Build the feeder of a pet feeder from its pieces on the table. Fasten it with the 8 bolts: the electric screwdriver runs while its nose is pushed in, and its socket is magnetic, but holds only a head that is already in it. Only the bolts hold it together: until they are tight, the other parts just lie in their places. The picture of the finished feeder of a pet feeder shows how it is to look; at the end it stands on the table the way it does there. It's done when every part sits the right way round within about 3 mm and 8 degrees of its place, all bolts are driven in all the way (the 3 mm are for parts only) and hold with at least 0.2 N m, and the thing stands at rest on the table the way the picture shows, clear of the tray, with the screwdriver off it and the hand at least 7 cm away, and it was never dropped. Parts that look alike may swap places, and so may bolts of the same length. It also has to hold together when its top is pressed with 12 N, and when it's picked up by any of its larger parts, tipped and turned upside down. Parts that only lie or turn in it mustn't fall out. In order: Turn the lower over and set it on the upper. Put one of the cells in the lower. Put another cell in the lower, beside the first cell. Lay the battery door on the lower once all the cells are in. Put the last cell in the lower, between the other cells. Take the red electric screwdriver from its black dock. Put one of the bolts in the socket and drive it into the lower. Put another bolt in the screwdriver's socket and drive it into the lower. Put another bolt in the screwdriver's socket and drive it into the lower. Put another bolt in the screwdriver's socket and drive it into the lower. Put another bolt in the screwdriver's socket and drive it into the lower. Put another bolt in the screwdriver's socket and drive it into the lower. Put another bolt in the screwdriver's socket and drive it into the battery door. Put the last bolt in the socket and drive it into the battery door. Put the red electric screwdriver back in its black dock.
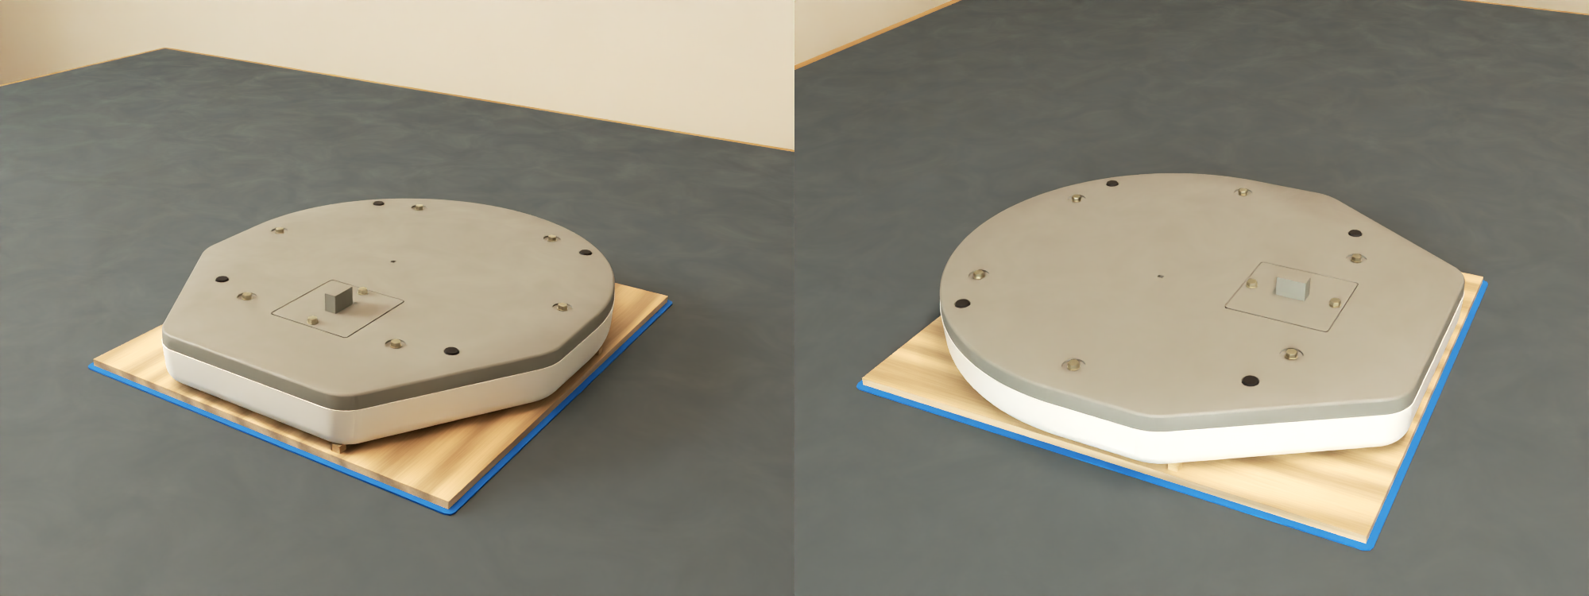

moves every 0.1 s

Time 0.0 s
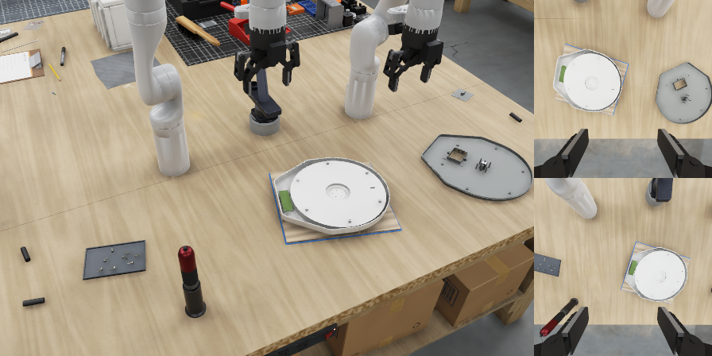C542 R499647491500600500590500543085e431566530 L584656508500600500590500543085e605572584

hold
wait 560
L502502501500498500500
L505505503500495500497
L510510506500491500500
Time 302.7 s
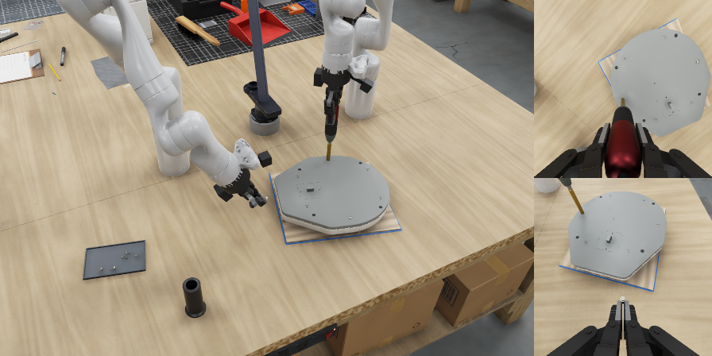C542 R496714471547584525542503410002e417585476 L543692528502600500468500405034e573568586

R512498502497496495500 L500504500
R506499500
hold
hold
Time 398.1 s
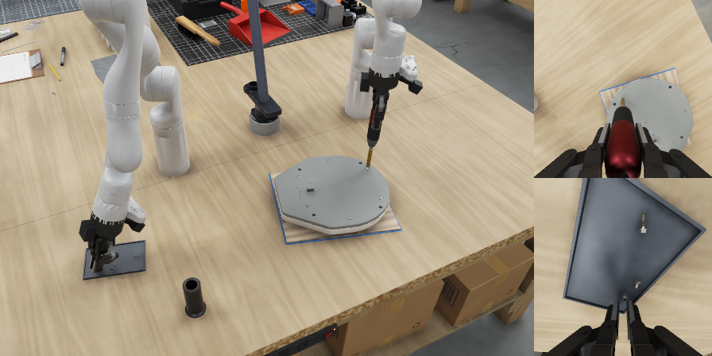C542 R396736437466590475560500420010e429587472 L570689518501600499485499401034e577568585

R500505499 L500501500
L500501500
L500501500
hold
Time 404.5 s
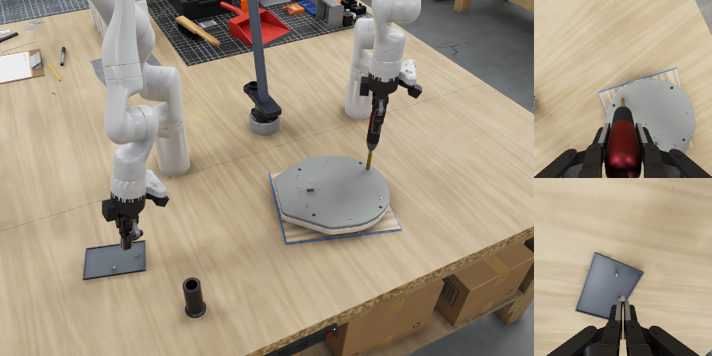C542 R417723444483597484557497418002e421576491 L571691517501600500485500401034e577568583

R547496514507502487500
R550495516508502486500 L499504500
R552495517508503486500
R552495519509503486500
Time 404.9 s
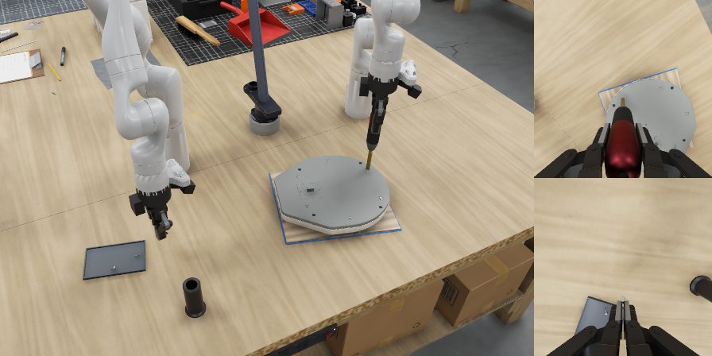C542 R438721451500600494553495415002e415576493 L570691517501600500485500401034e577568583

R552495519509503486500
R552495518509503486500
R554495518509503486500 L500504501
R554495518509503486500
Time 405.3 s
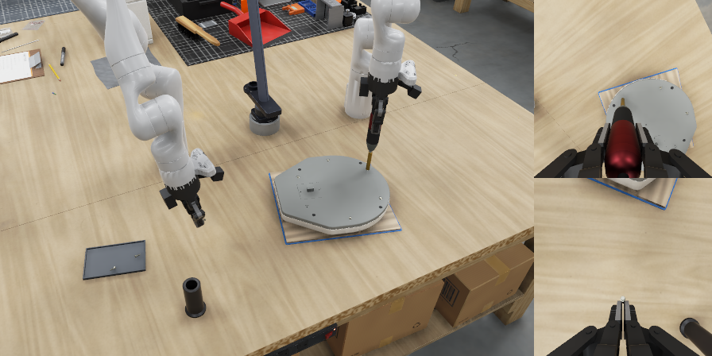C542 R460718458519598506548495413002e411578489 L570692517501600500485500401034e577568583

R553495518510502486500
R552495518510502486500
R551494519510503486500
R548494518509503487500 L500504500
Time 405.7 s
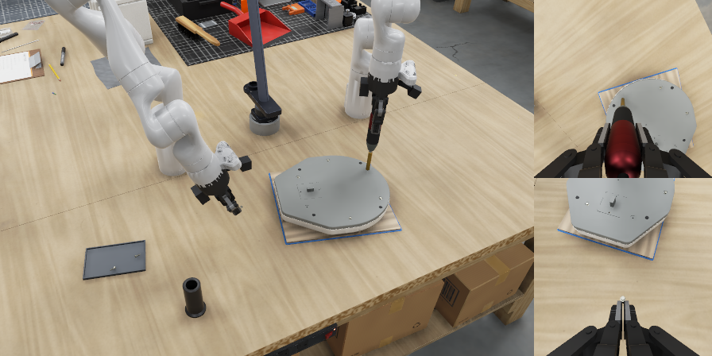C542 R482716466538591517545498411002e408584480 L570692517501600499485500401034e577568583

R542496515508502489500
R534497511506501491500
R524498508505501494500
R514499505503501497500
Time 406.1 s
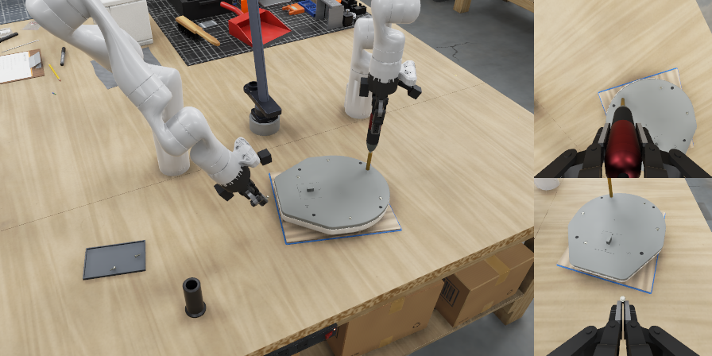C542 R496714471549584524543501410002e406591472 L571692517501600499485500401034e577568583

R506500502 L500504501
hold
hold
hold
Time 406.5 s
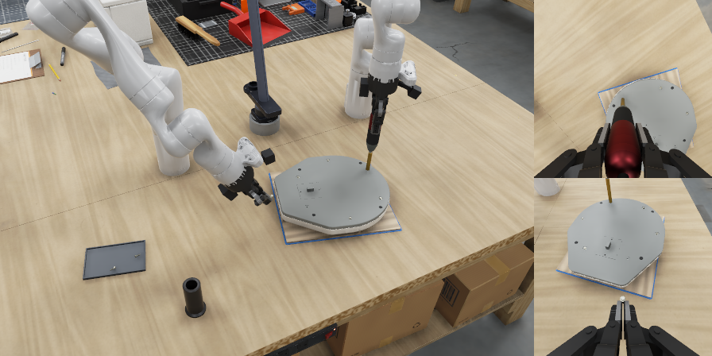C542 R498714471550583525543502409002e406591471 L571692518501600499485499401034e577568583

hold
hold
hold
L499504500
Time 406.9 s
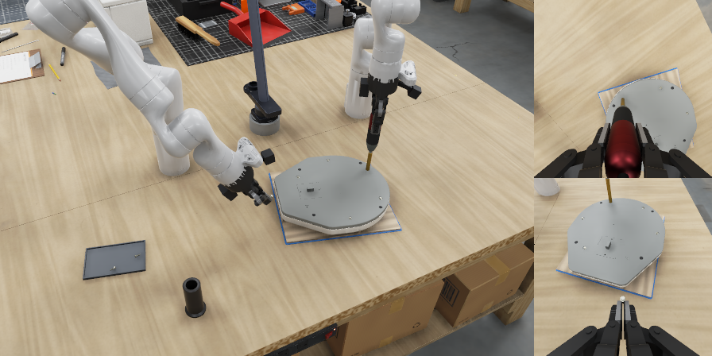C542 R498714471550583525542502409002e406591471 L571692518501600499485499401034e577568583

hold
hold
L500504500
hold
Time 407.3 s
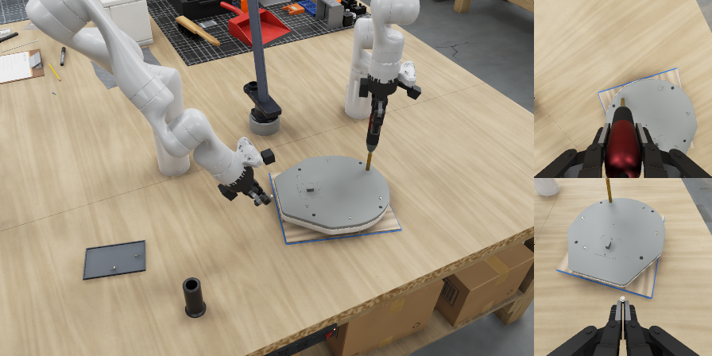C542 R498714471550583525542502409002e406591471 L570692517501600499485500401034e577569583

hold
hold
hold
L500504500
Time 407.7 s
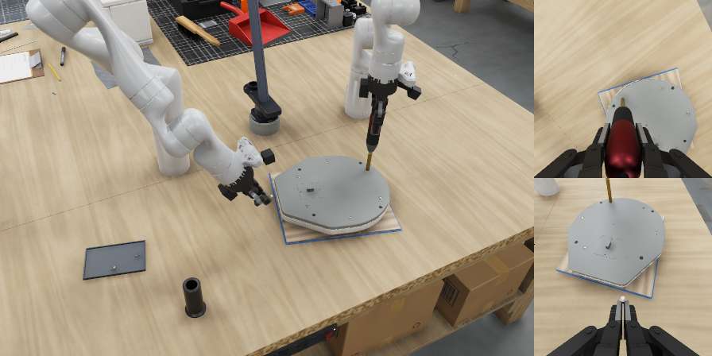C542 R498714471550583525542502409002e406591471 L570692517501600500485500401034e577569583

hold
hold
hold
hold
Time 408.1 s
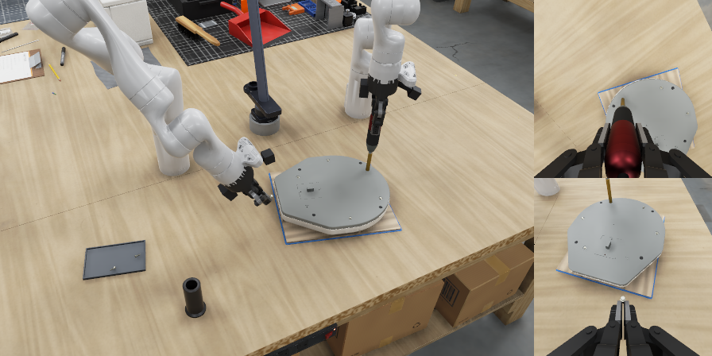C542 R498714471550583525542502409002e406591471 L570693517501600500485500401034e577569583

hold
hold
hold
L500504500
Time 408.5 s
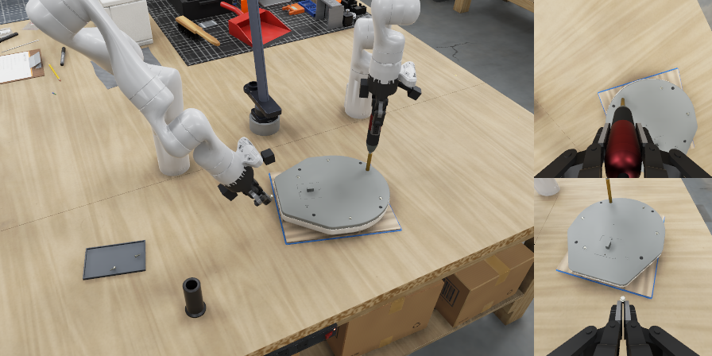C542 R498714471550583525542502409002e406591471 L571693517501600500485500401034e577569583

hold
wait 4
L500502500
L500500500
L500496500
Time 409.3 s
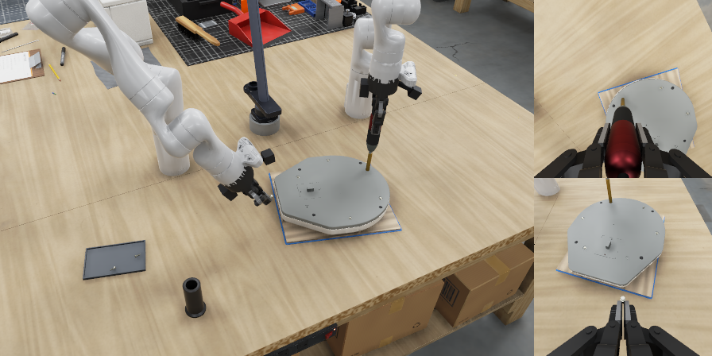C542 R498714471550583525542502409002e406591471 L571692517501600500485500401034e577569583

L500492501
L500488501
L500479500
L500479500
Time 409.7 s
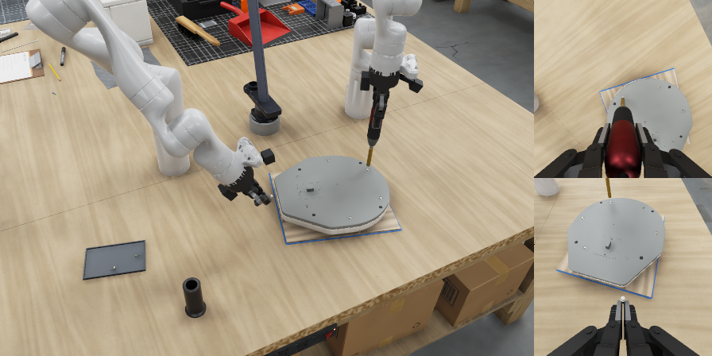C542 R498714471550583525542502409002e406591471 L571686518501600499485499401034e577568586

L500483500
L500489500
hold
hold
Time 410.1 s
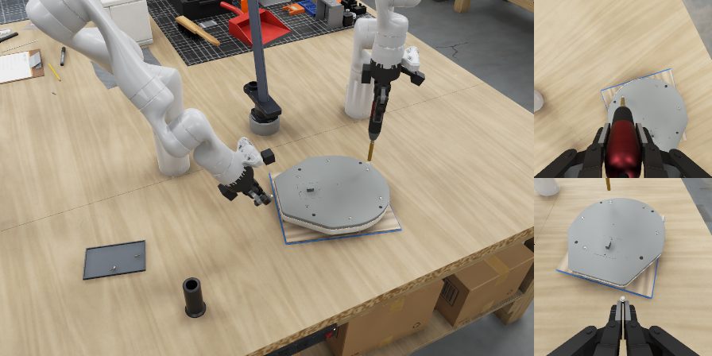C542 R498714471550583525542502409002e406591471 L571683518501600499485499401034e578567588

hold
hold
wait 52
L498498498
L494497496500501501500
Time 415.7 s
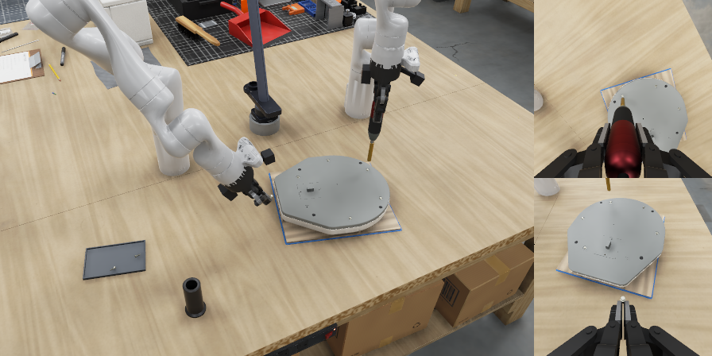C542 R498714471550583525542502409002e406591471 L570682517501600499485499401034e578567588

L487496491499503502500
L479494485498504503500
L471491479497505505500
L465489474497507506500
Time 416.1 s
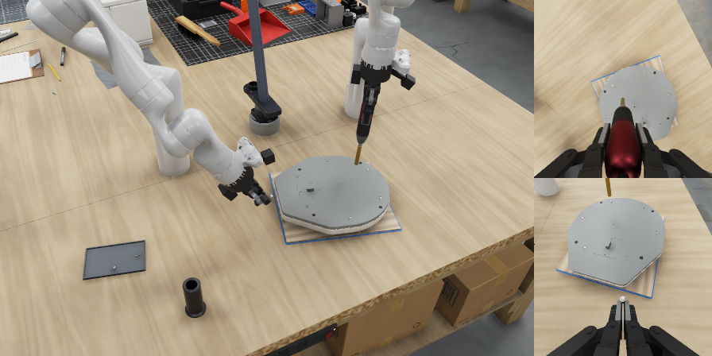C542 R498714471550583525542502409002e406591471 L560680511495600497478496402034e577568585

L462488471496508506500
L460488470496508506500
L460489471496508507500
L461489472496508507500
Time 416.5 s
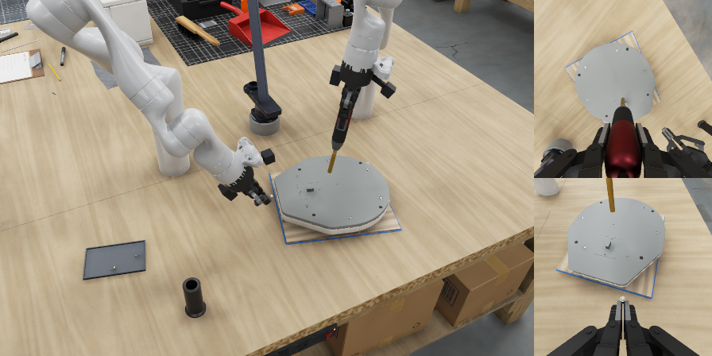C542 R498714471550583525542502409002e406591471 L544675498486599493468489406034e575570577

L462489473495507507500
L460488472494507506500
L460488471494507506500
L461488470495508506500
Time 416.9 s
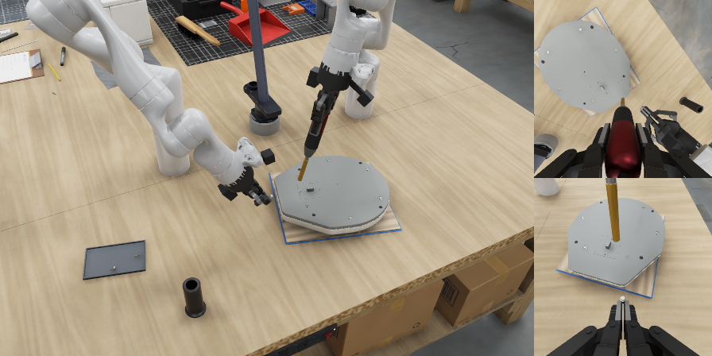C542 R498714471550583525542502409002e406591471 L527671487476596488459479411034e572573569

L466493472495507506500
L470502478496505505500
L478509487497503503500
L488510493
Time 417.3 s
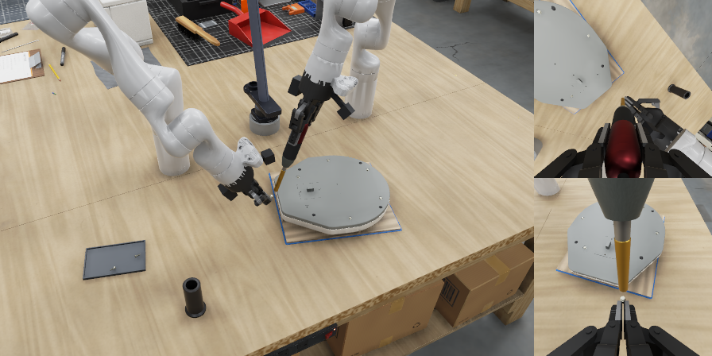C542 R498714471550583525542502409002e406591471 L515672479470594485454473415034e569577561

L495507497
hold
R500499500
hold
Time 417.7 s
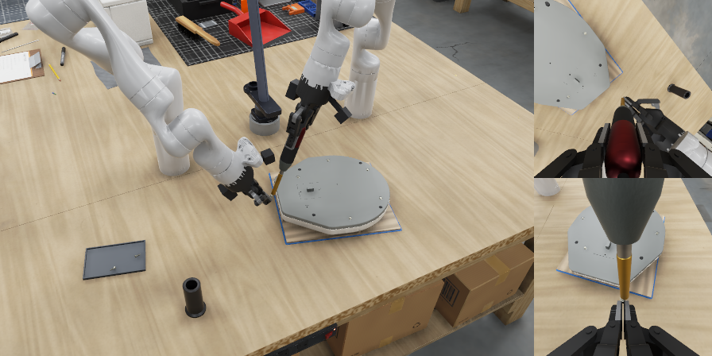C542 R498714471550583525543502409002e406591471 L514674478470594485455472415034e569577560

hold
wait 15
L500500500
L498501501
L497503501
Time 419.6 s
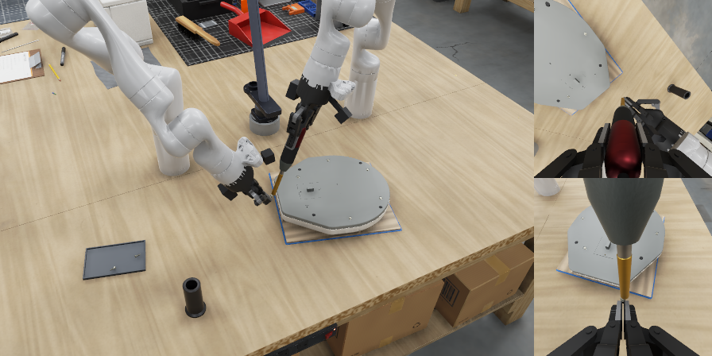C542 R498714471550583525542502409002e406591471 L514674478470594485455472415034e569577560

L497503501
L499502501
L499500501
R500500500 L499500501
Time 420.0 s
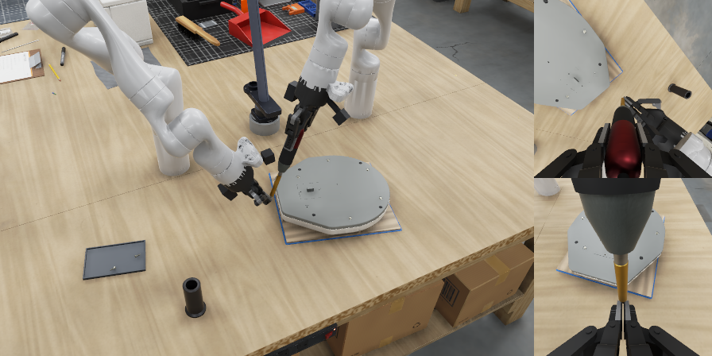C542 R498714471550583525542502409002e406591471 L514675479470594485455472415034e568577560

L498500500
L499499499
L500499498
L501500498
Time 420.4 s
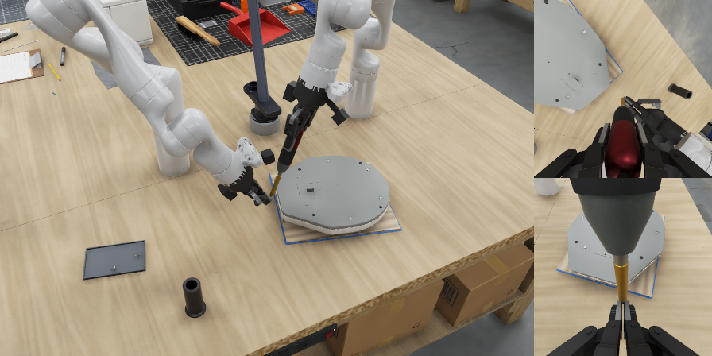C542 R498714471550583525542502409002e406591471 L513675478471594485454473415034e568578559

L502500499
hold
L501500501
L500500502
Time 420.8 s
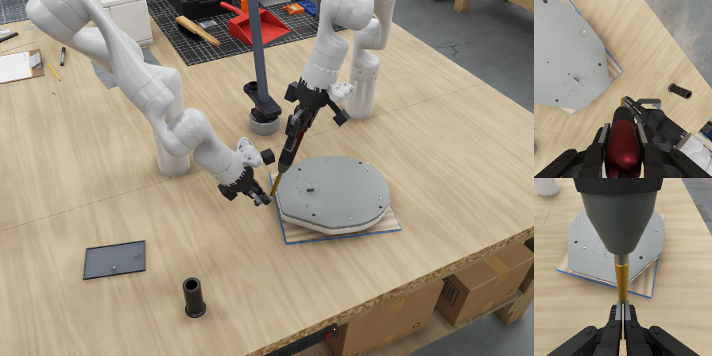C542 R498714471550583525542502409002e406591471 L514675478470594485455472415034e568578559

L499500502
L498500502
L498499501
L498499500501499501500
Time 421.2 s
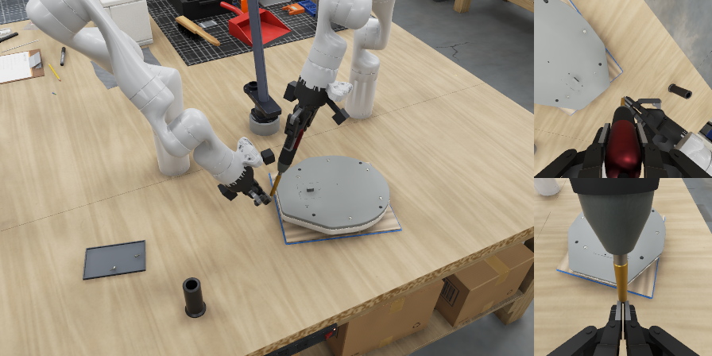C542 R498714471550583525543502410002e406591471 L513675479470594484455472415034e568577560

L499500499503494502500
L500500499504489503500
R501499500500500499500 L500500500504487503500
R501499500 L500500501503488503500
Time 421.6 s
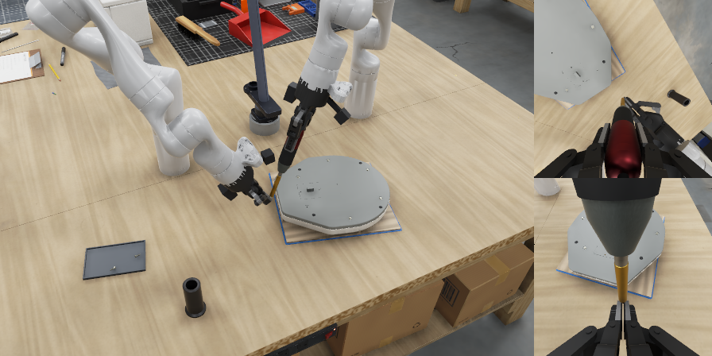C542 R498714471550583525542502409002e406591471 L514676478470594485467475409034e567577560

R500500500 L499499501502493502500
L500499500
hold
hold
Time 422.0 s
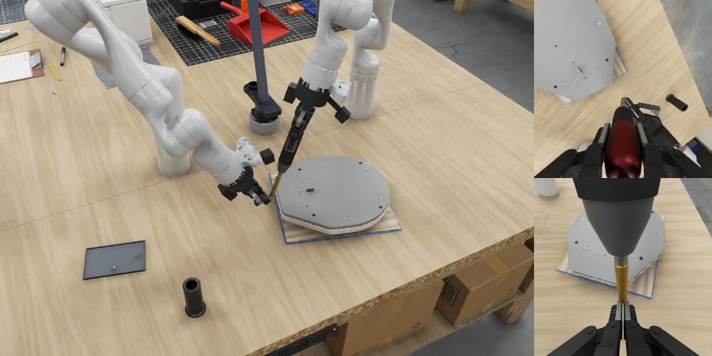C542 R498714471550583525543501410001e406592471 L514676479470594485473476407034e567577560

hold
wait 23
R500501500500500500514
R500501500500500500504
hold
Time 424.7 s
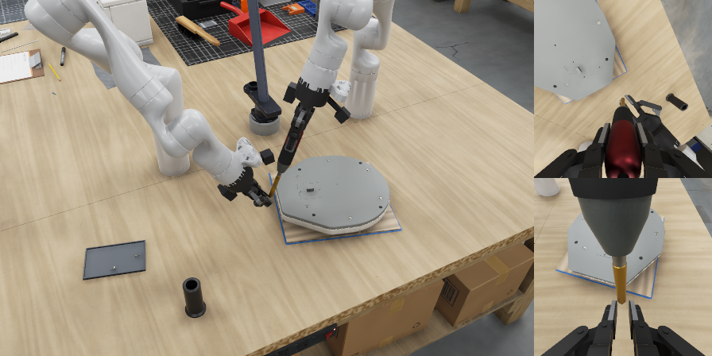C542 R498714471550583525543501410020e406592470 L513676479469594485473476407034e567577560

hold
hold
hold
hold
R498496499
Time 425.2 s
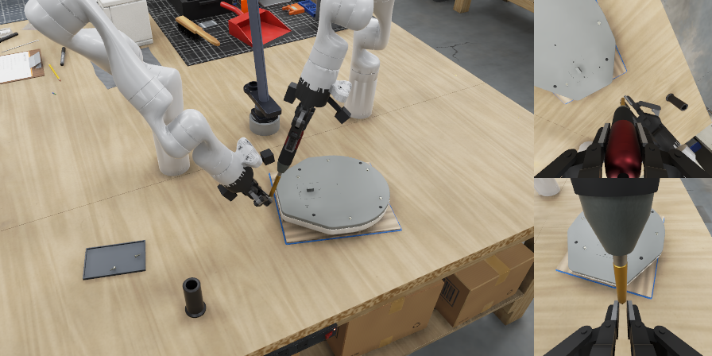C542 R498714471550583525543501410010e406592470 L513676479469594485473476407034e567577560

R495491497
R488484493499500501500 L502496501500500499500
R479477490499500502500 L505493502500500498500
R468479486497500505500 L509494502502500495500
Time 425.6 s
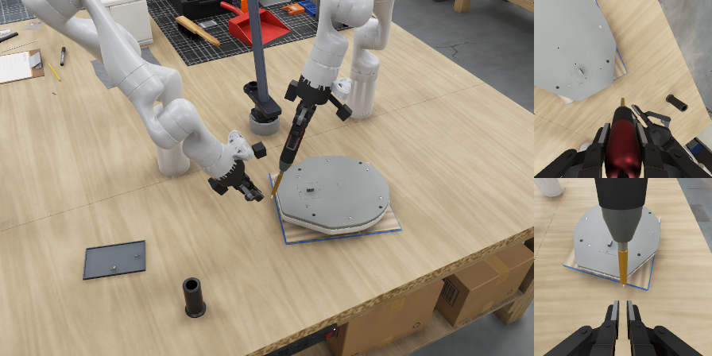C542 R491706468549584523542501409010e402587477 L515674479471595485473477407034e567577561

R458487482495499508500 L514501503505500491500
R452499482493498512500 L517510504508500487500
R450508481492498514500 L519515503508500484500
R449514482492498515500 L517520503507500485500
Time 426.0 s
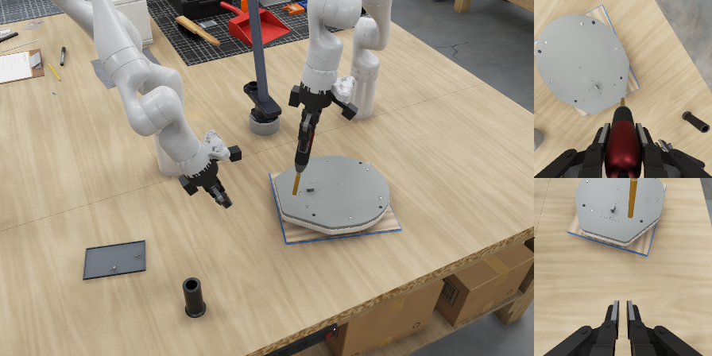C542 R471707461533593515545499410010e403580489 L522678480490599495470492405034e562580556

R448514482491499515500 L514525502506500488500
R449513483491498516500 L509524501504500493500
R450513483491498516500 L504518501502500496500
R450513483491498516500 L501510501
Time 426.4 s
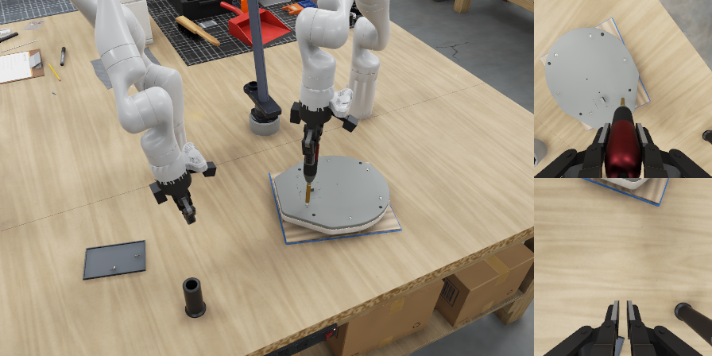C542 R450713454512599504547498412010e407577494 L525687481500600499470499405034e556585550

R450512483491498516500
R450512482491498516500 L500500500
R450513482491498516500
R453512483491498516500
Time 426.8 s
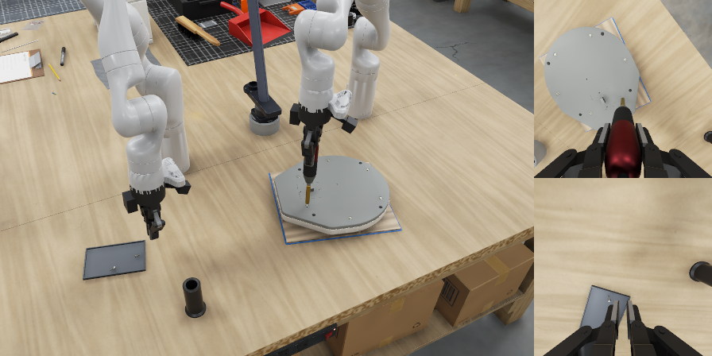C542 R429718446491599492550498413010e413576494 L525688481500600499470499405034e556585550

R457511485492498515500
R461510487493499513500
R466510488494499512500
R470509489494498511500
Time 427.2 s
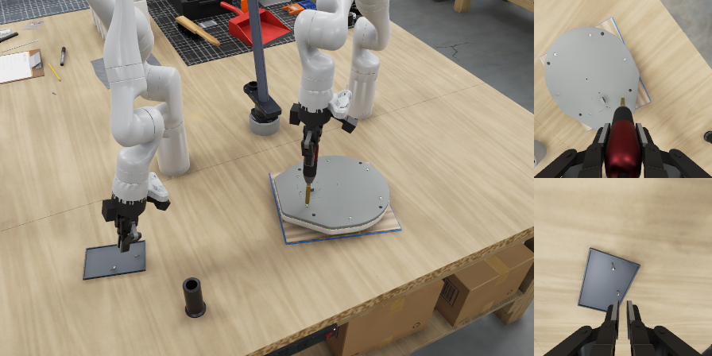C542 R413722441474595484552500414010e420577490 L525688481500600499470499405034e556585550

R474511490495498510500e525507484
R480514493496499507500
R487518496498500505500
R490519498498500504500
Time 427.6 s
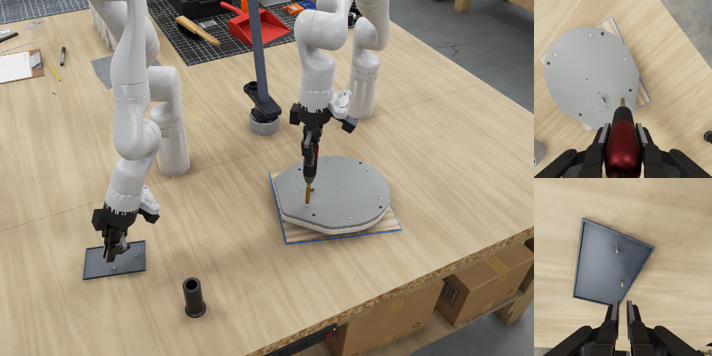C542 R405729438465592479552501415010e428580482 L525688481500600499470499405034e556585550

R494518498e523513480
R497516500
R499510501500499501500
R500504501
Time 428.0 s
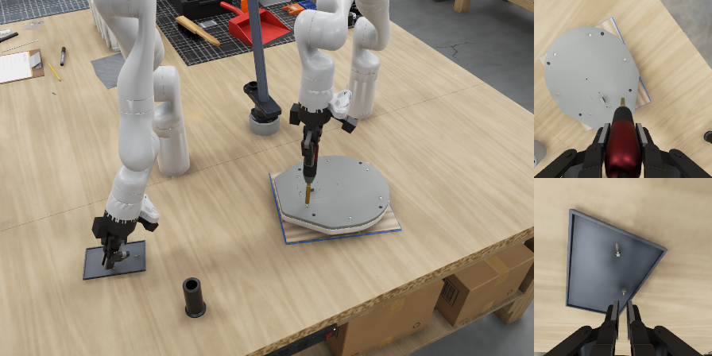C542 R404734438464591478553501415010e434585475 L525688481500600499470499405034e556585550

R501501500
hold
hold
hold
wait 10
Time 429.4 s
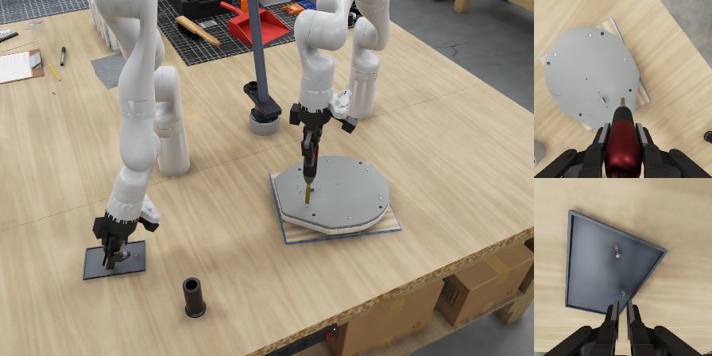C542 R404734438464591478553501415010e435585474 L525688481500600499470499405034e556585550

hold
hold
hold
hold
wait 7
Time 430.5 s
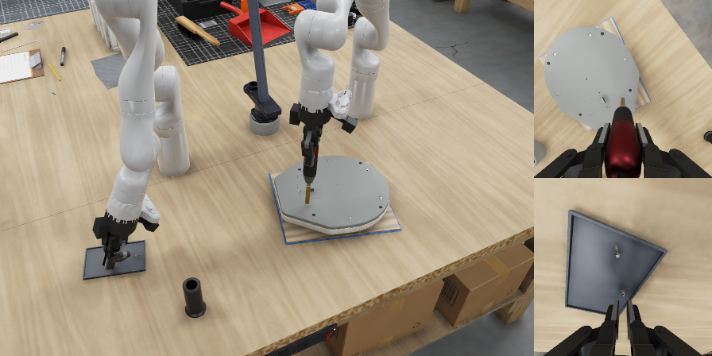C542 R404734438464591478553501415010e435585474 L525688481500600499470499405034e556585550

hold
R499503500 L500500500
R499507500499501500500 L500501500
R500509500 L501502501
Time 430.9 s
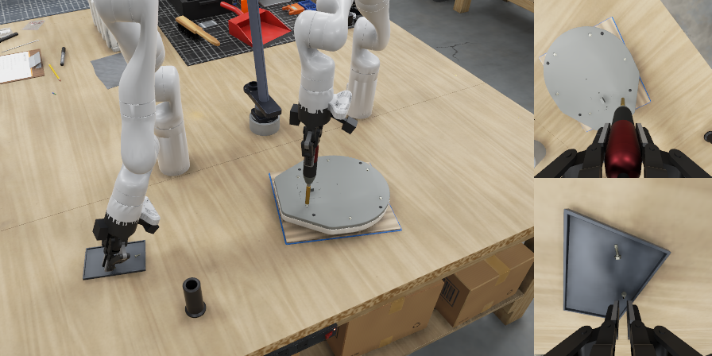C542 R403736438464590478552500415010e435587473 L525688481500600499470499405034e556585550

R501506500499501500490 L501502501
R501504500500500500500 L500502501
L500501500
hold
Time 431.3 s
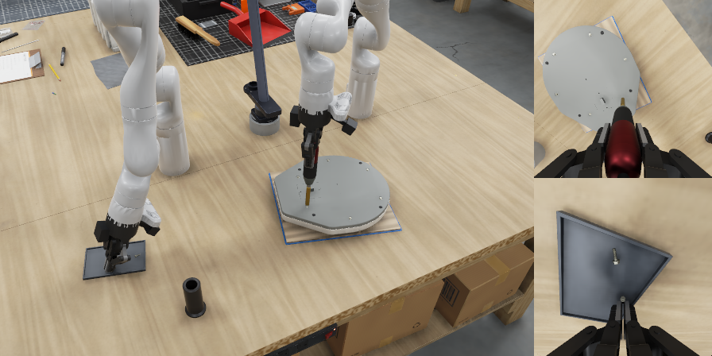C542 R404737438463590478552500415002e436588471 L525689481500600499470499405034e556585550

hold
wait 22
R500499500
R500494500 L500500500
R500488500 L499501500
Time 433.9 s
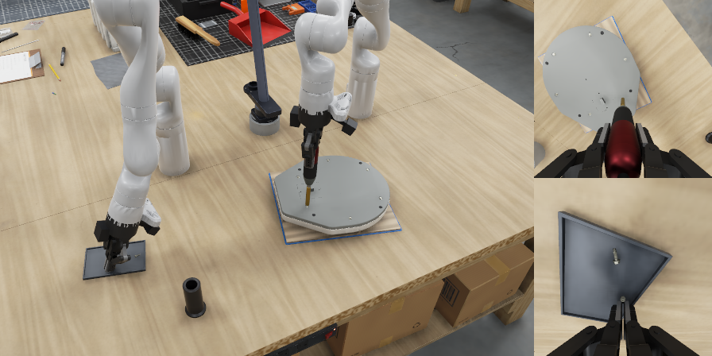C542 R404737438463590478552500415002e436587472 L525689481500600499470499405034e556585550

R503485500500500499500 L499502500
R505485502501501498500e486487518
R506484502501501498500 L500501500
R509485503502500497500e475488518 L500501500
